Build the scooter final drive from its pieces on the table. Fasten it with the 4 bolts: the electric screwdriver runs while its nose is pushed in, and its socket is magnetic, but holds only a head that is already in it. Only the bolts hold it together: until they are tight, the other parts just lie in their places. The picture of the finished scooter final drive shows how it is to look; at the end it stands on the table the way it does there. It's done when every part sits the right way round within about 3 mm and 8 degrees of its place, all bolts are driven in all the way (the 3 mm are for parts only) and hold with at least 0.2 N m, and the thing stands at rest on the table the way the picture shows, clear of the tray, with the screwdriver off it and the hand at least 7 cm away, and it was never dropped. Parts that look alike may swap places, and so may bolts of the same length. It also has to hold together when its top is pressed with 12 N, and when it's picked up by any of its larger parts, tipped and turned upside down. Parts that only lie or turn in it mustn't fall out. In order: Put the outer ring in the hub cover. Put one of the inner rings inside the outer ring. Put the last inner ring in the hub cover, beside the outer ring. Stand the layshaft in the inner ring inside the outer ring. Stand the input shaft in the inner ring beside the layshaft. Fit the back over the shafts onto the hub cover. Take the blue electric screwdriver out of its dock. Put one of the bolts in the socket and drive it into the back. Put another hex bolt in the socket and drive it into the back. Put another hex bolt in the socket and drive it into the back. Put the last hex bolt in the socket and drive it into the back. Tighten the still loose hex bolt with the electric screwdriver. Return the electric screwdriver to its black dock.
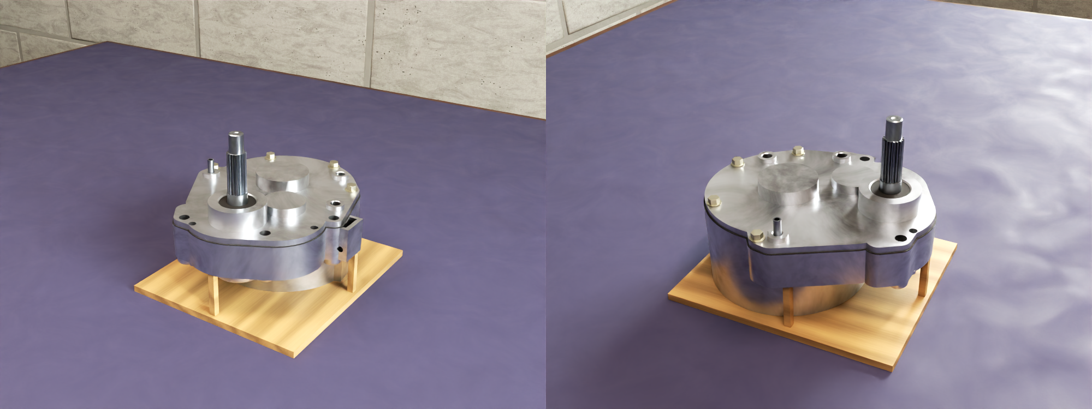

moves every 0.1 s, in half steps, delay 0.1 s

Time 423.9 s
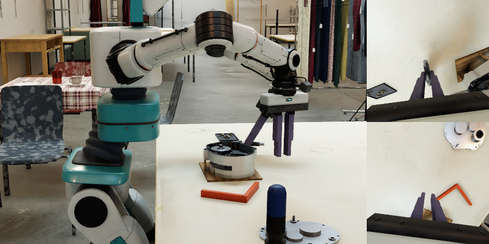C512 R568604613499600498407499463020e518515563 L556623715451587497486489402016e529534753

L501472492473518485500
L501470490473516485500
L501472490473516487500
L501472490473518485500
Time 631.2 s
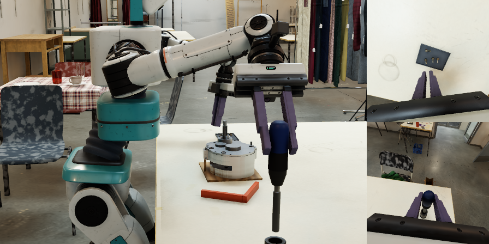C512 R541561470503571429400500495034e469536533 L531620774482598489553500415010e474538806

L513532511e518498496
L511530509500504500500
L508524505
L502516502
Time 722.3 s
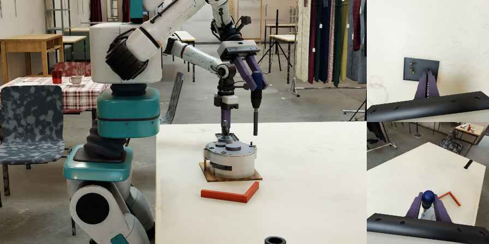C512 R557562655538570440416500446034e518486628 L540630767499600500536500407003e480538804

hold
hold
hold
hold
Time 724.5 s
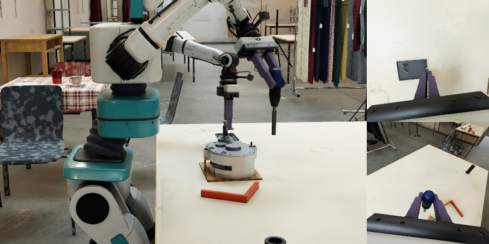C512 R570558641538570440416500446034e520485616 L542619758498599488517488402004e480536804

R515498485 L514474441480528496500
R507500495 L514480439478530496500e521494492
Re496502504 L512482439478530494500
L514482437478528494500e523500490
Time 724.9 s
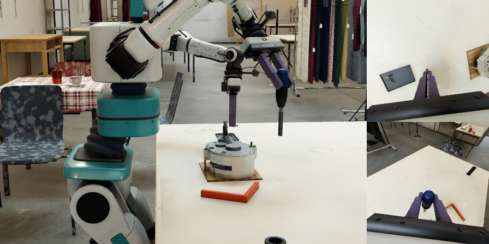C512 R574558638538570440416500446034e520485613 L545613744496596473494473404004e484535803

Re496504502 L516482437479528492500
R500496500 L518484435479528490500e527500486
L514490435479526492500
L518488431477526490500
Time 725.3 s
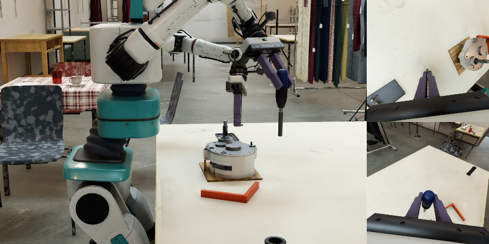C512 R574558638538570440416500446034e520485614 L549610730495591459472459413004e490536800

L519492429477526488500
L516492431477526486500
L516494433477524486500
L518496435479522486500
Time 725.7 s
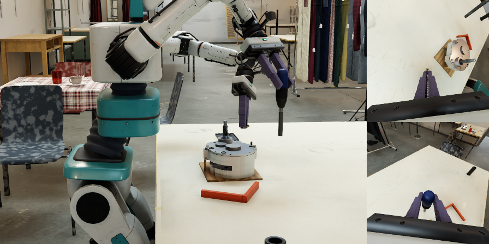C512 R574558638538570440416500446034e520485614 L553608714493583445452449429004e496539796

L518496437479522484500e528516481
L518496435478522482500
L518496431478522482500
L520496432478522482500
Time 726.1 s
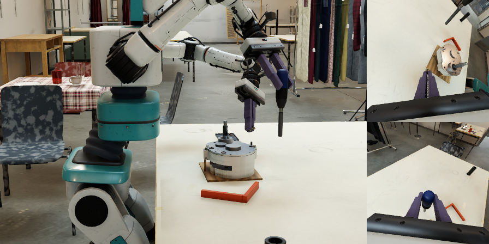C512 R574558638538570440416500446034e519486613 L558607698491573432433446450004e504545790

L518500433478520482500
L516498433476520480500
L516496433476518478500
L518498435478516478500
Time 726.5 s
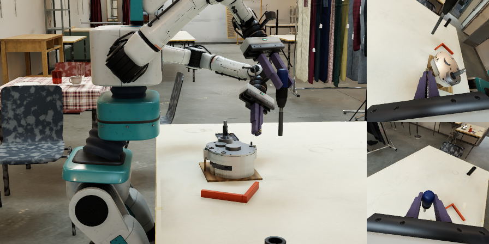C512 R574558638538570440416500446034e519486613 L561606684490563423420449469004e509551785

L520500438478516478500
L520500438476516478500
L516498437476514478500
L516498437478514476500
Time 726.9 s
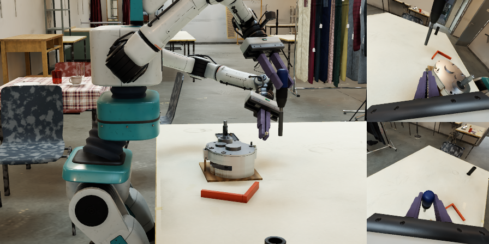C512 R574558638538570440416500446034e519486613 L566606668489549413408461490004e514562774

L520498438478512476500e515534451
L520500438476512474500
L518500437476510474500
L514500437478508476500
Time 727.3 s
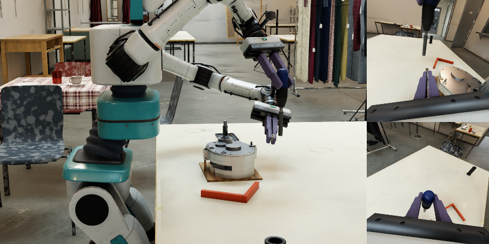C512 R574558638538570440416500446034e519486613 L570605654488535407402479504004e517571762

L514498439478508476500
L513500449482506478500
L514502459486504483500
L509502471489502487500
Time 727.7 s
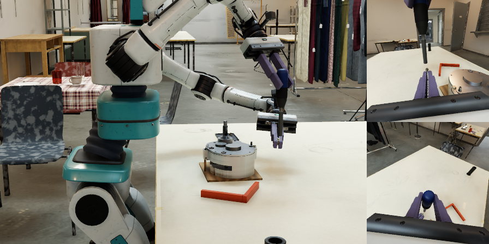C512 R574558638538570440416500446034e519486614 L572605644488525404401494511004e518576753

L504500482493502491500
L501500492
hold
hold
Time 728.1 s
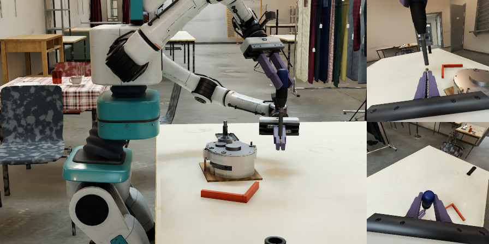C512 R574558638538570440416500446034e519486613 L573605640488521403401500512004e518578747

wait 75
R500500500
R500506500
R500510500
R502512500
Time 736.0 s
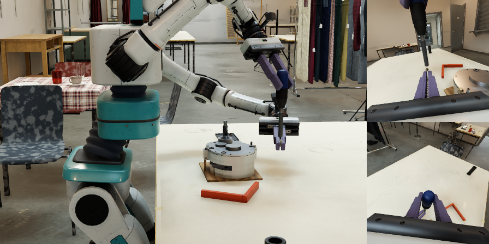C512 R574560638538570440416500446034e520486614 L573605640488521403401500512004e518578747

R502512500 L500498500
R502510500
R500506500
R500506500
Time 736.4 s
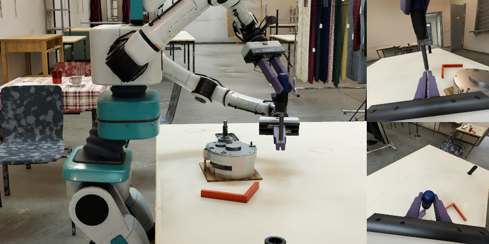C512 R574562638538570440416500446034e521487614 L573605640488521403401500512004e518578747

R500508500
R500508502
R500508502
R500510502
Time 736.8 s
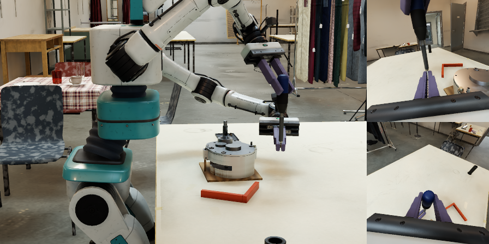C512 R574562638538570440416500446034e521488614 L573606641488522403401500512004e519578747

R500510500
R500508500 L500496500
R498508500
hold
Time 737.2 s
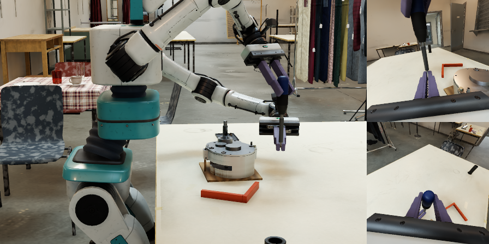C512 R574563638538570440416500446034e521488615 L573606641488522403401500512004e519578747

R498506502
hold
hold
R500504500
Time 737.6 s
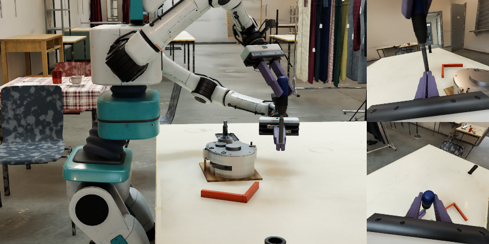C512 R574564638539570440416500446034e521488615 L573606641488522403401500512003e518578747

hold
R500502500
R500500500
R500498500
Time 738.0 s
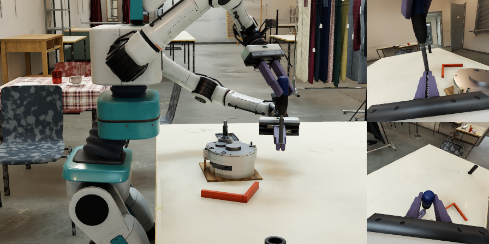C512 R574564638538570440416500446034e521488615 L573605641488522403401500512003e519578747

hold
R498500500
hold
hold
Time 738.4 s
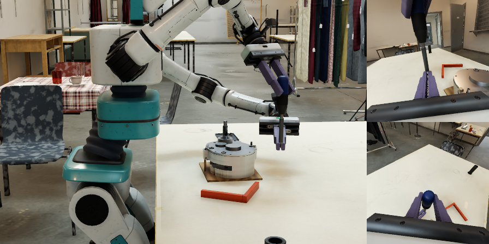C512 R574563638538570440416500446034e521488614 L573605641488522403401500512003e519578747

R500502500
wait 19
L500498500498500500514
L500498500498500500504
L500498500500500500506
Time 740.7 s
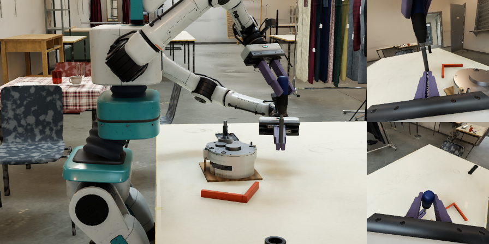C512 R574563638538570440416500446034e521488614 L573605641488521403401500512003e519578747

hold
hold
hold
L498498500498500500504
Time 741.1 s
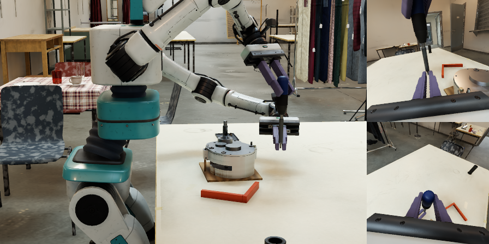C512 R574563638538570440416500446034e521488614 L573605641488522403401500512008e519578747

hold
hold
hold
hold
hold
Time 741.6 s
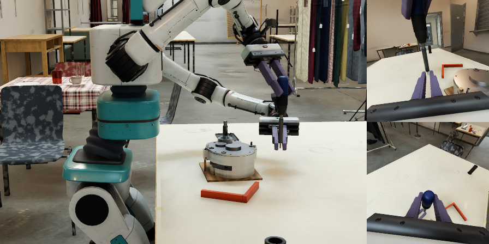C512 R574564638538570440416500446034e521488614 L573605640488521403401500512013e518578747

hold
hold
hold
hold
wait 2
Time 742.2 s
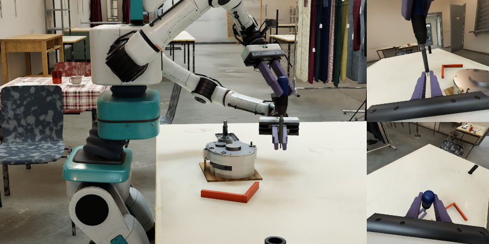C512 R574564638538570440416500446034e521488614 L573605641488521403401500512012e518578747

hold
hold
hold
hold
L500500500
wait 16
R500496500
R500492500 L502500504
